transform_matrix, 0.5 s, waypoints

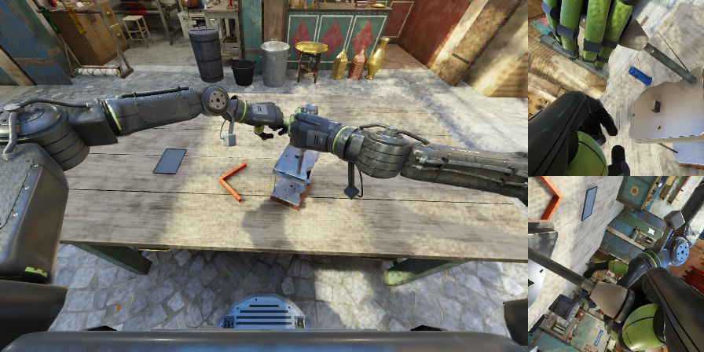R 511 -99 293, 96 -4 -27, 2 100 -6, 0, tips 15 42 123, 21 49 125, 6 43 122, -12 47 121, -28 47 108. L 572 -39 215, 33 -30 -90, -7 94 -34, 5, tips 18 -33 107, 18 -61 108, 6 -44 74, -10 -40 66, -21 -39 60. Base. Head 0 50. Camera 100 -1 583, 64 0 -77, 0 -100 0
right matrix: -0.274 0.022 0.961 0.511 -0.055 0.998 -0.039 -0.099 -0.960 -0.064 -0.272 0.293; gripper: 0.000; thumb: 0.015 0.042 0.123; index: 0.021 0.049 0.125; middle: 0.006 0.043 0.122; ring: -0.012 0.047 0.121; little: -0.028 0.047 0.108
left matrix: -0.943 -0.070 0.325 0.572 -0.173 0.938 -0.302 -0.039 -0.284 -0.341 -0.896 0.215; gripper: 0.005; thumb: 0.018 -0.033 0.107; index: 0.018 -0.061 0.108; middle: 0.006 -0.044 0.074; ring: -0.010 -0.040 0.066; little: -0.021 -0.039 0.060
base: 0.000 0.000 0.000
head: 0.001 0.872

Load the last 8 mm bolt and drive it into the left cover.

right matrix: -0.272 0.023 0.962 0.504 -0.054 0.998 -0.039 -0.101 -0.961 -0.062 -0.270 0.293; thumb: 0.016 0.065 0.113; index: 0.019 0.028 0.114; middle: 0.005 0.040 0.120; little: -0.029 0.045 0.107
left matrix: -0.943 -0.070 0.325 0.571 -0.173 0.938 -0.302 -0.040 -0.284 -0.341 -0.896 0.214; thumb: 0.018 -0.033 0.106; index: 0.019 -0.061 0.108
